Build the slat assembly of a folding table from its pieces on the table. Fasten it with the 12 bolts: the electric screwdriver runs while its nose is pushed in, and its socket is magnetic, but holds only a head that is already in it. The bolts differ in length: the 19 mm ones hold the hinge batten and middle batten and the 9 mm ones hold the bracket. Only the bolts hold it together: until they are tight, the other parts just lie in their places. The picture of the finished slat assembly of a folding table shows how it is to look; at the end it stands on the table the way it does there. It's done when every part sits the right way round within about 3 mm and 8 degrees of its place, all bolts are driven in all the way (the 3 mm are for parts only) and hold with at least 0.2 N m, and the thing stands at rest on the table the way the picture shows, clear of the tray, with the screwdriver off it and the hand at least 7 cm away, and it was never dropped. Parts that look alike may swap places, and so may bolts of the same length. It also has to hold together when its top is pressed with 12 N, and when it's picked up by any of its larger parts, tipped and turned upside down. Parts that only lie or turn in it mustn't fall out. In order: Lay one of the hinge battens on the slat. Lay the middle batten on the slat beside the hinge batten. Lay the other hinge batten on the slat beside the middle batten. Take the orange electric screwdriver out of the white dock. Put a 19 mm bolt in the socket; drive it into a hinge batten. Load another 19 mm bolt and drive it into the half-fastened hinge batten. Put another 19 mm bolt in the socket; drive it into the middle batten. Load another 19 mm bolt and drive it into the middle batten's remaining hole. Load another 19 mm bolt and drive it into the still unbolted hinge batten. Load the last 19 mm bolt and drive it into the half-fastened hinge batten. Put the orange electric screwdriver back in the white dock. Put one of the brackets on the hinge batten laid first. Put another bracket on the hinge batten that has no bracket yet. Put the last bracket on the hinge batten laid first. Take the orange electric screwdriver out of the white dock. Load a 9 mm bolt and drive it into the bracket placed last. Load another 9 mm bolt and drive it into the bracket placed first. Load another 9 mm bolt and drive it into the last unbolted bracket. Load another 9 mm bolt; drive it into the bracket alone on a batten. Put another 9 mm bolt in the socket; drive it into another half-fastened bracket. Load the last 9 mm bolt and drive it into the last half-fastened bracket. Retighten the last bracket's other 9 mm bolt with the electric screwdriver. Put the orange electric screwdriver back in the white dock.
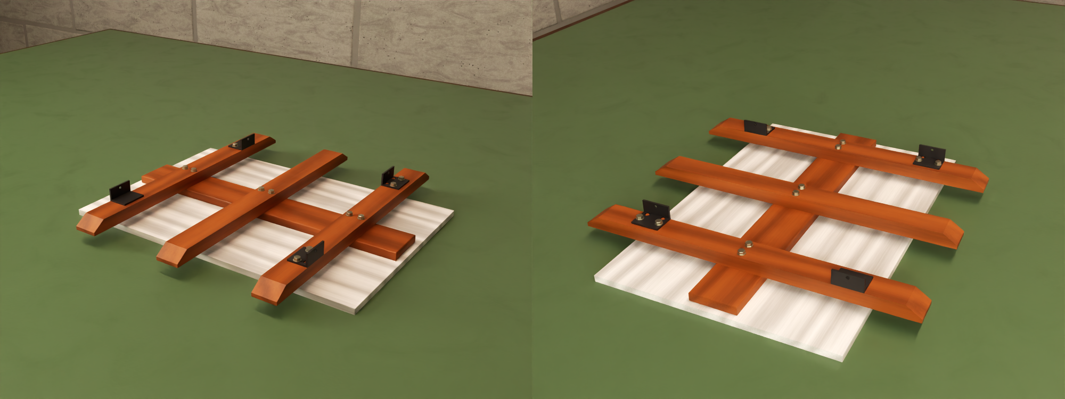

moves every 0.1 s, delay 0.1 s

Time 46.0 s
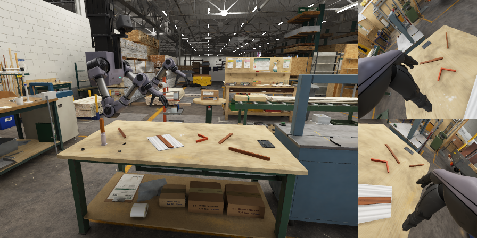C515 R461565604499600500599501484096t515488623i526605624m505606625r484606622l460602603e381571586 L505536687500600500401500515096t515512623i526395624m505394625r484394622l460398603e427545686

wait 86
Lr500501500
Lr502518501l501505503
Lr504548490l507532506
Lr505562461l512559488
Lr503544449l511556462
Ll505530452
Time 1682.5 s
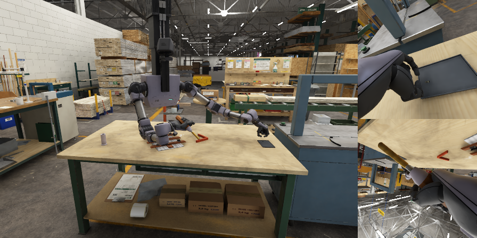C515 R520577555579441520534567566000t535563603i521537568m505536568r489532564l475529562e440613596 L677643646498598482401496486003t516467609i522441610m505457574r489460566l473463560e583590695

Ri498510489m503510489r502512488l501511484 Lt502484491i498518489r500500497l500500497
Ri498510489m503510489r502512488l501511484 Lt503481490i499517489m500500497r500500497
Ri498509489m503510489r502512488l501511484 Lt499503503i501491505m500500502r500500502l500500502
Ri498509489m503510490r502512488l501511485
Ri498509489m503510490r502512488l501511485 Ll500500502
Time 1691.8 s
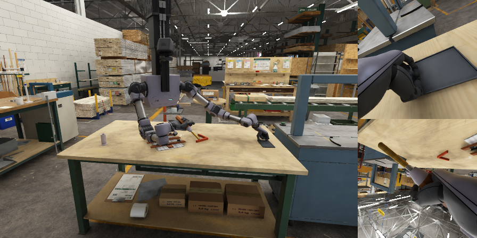C515 R520577555578441520534567566000t535563603i521537568m505536568r489532564l475529562e440613596 L677652643497598482400496494001t515465608i522442609m505457574r489460566l473463560e581594690

Ri498510489m504510490r502512488l501511484 L500502499
Ri498510489m504510490r502512488l501511484 L500502500
Ri498509489m504510489r502512488l501511484
Ri498509489m504510489r502512488l501511484
Ri498510489m504510489r502512488l501511484 Li500500501
Ri498510489m504510490r502512488l501511485 Lt500500501
Ri498510489m504510490r502512488l501511485
Ri498509489m504510490r502512488l501511484
Ri498509489m504510490r502512488l501511484 Lt501497499i500503499m500500499r500500499l500500499
Ri498510489m504510490r502512488l501511484 Lm500500497r500500497l500500497
Ri498510489m504510489r502512488l501511484 Lt500497499
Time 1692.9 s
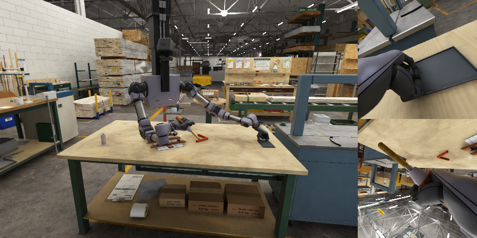C515 R520577555578441520534567566000t535563603i521537568m505536568r489532564l475529562e440613596 L677652643497598482400496494000t516464608i522444609m505457573r489460566l473463559e581594689

Ri498510489m504510489r502512488l501511484 Li500502499m500500497r500500497l500500497
Ri498509489m504510489r502512488l501511484 Lt500498500m500500497r500500497l500500498
Ri498509489m504510490r502512488l501511484 Lm500500497l500499498
Ri498510489m504510490r502512488l501511485 Lm500500497r500499497
Ri498510489m504510490r502512488l501511485 Lt500499500i500501500l500499499
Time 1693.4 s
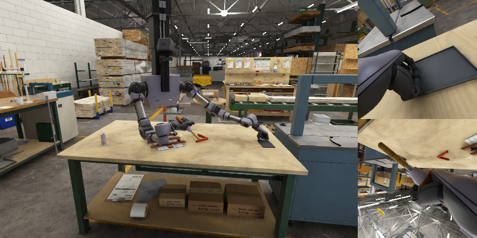C515 R520577555578441520534567566000t535563603i521537568m505536568r489532564l475529562e440613596 L677652643497598482400496494000t516461607i521446608m505457568r489460561l473462555e581594689

Ri498510489m504510490r502512488l501511484 Lm500499498l500499499
Ri498509489m504510490r502512488l501511484
Ri498509489m504510489r502512488l501511484 Lt500499500
Ri498510489m504510489r502512488l501511484 Li500501500
Ri498510489m504510489r502512488l501511484
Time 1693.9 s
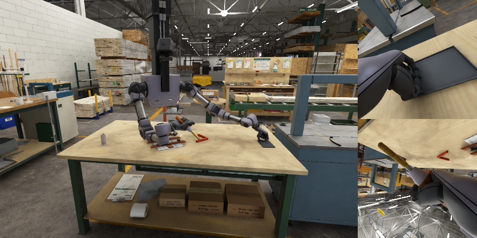C515 R520577555578441520534567566000t535563603i521537568m505536568r489532564l475529562e440613596 L677652643497598482400496494000t516460607i521447608m505456566r488459559l473461554e581594689

Ri498510489m504510490r502512488l501511484 Lt500496498i500504498
Ri498509489m504510490r502512488l501511484 Lt501492497i500507497m500500499r500499499l500500499
Ri498509489m504510490r502512488l501511485 Lm500500498r500499498l500499498
Ri498510489m504510490r502512488l501511485 Li499507496r500499498
Ri498510489m504510490r502512488l501511484 Lt501496498i500505497
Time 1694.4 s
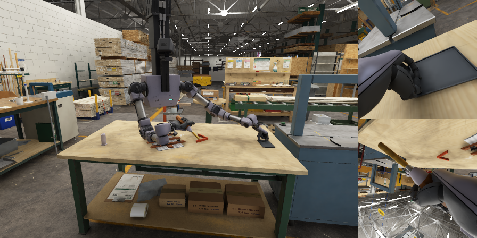C515 R520577555578441520534567566000t535563603i521537568m505536568r489532564l475529562e440613596 L677652643497598482400496494000t516459607i521448608m505456565r488458558l472460552e581594689

Ri498509489m504510489r502512488l501511484 Lt501499500i500502499m500500501
Ri498509489m504510489r502512488l501511484 Lm500500502r500501502l500501502
Ri498509489m504510489r502512488l501511484 Lm500500503r500501503
Ri498510489m504510490r502512488l501511484 L499499499l500501502
Ri498510489m504510490r502512488l501511484 L499496499m500501502
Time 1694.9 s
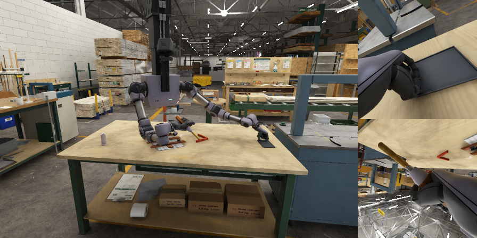C515 R520577555578441520534567566000t535563603i521537568m505536568r489532564l475529562e440613596 L677652643497598482400496494000t516459607i521448609m505456567r488458559l473461554e581594689

Ri498510489m504510490r502512488l501511485 L500492500t501498499i500503498r500500501l500500501
Ri498509489m504510490r502512488l501511484 L501488501
Ri498509489m504510490r502512488l501511484 L501490500
Ri498509489m504510489r502512488l501511484
Ri498510489m504510489r502512488l501511484
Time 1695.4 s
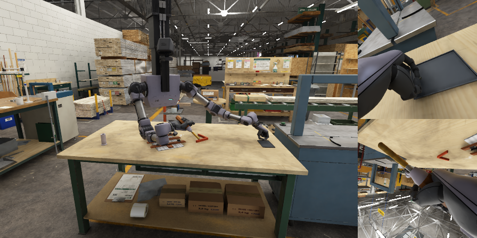C515 R520577555578441520534567566000t535563603i521537568m505536568r489532564l475529562e440613596 L677648643497598482400496494000t516460607i521448609m505457568r488458561l473461555e582593692

Ri498510489m504510489r502512488l501511484
Ri498510489m504510490r502512488l501511485
Ri498509489m504510490r502512488l501511485
Ri498509489m504510490r502512488l501511484 L500500500m500500501
Ri498509488m504510490r502512488l501511484
Ri498510488m504510490r502512488l501511484
Ri498510489m504510489r502512488l501511484 Lt501498500
Ri498510489m504510489r502512488l501511484
Ri498510489m504510490r502512488l501511484
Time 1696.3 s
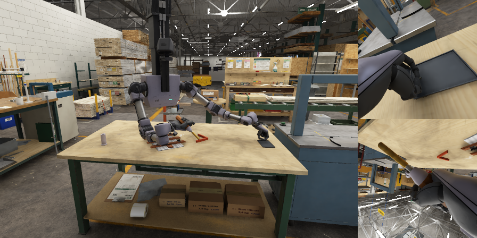C515 R520577555578441520534567566000t535563603i521537568m505536568r489532564l475529562e440613596 L677648642497598482400496494000t516460607i521448609m505457569r488458561l473461555e582593692

Ri498510489m504510490r502512488l501511485
Ri498510489m504510490r502512488l501511485
Ri498510489m504510490r502512488l501511484 Li500504498
Ri498510489m504510489r502512488l501511484
Ri498510489m504510489r502512488l501511484
Ri498510489m504510489r502512488l501511484 Lt501497499
Ri498510489m504510490r502512488l501511484
Ri498510489m504510490r502512488l501511484
Ri498510489m504510490r502512488l501511484
Ri498510489m504510490r502512488l501511484
Ri498510489m504510490r502512488l501511485
Ri498510489m504510490r502512488l501511485
Ri498509489m504510489r502512488l501511484 L500496500
Ri498509489m504510489r502512488l501511484 L500484500
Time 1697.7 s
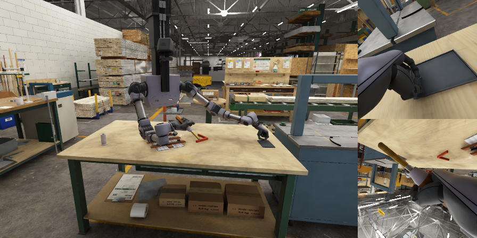C515 R520577555578441520534567566000t535563603i521537568m505536568r489532564l475529562e440613596 L677648642497598482400496494000t516460608i521448609m505457569r488458561l473461555e582593692

Ri498510489m504510489r502512488l501511484 L496475497500502500500
Ri498510489m504510490r502512488l501511484 L483476488501508499500i500504497
Ri498510489m504510490r502512488l501511484 L468483479502513499500
Ri498509489m504510490r502512488l501511484 L458489472502516499500
Ri498509489m504510490r502512488l501511484 L456492469502516499500
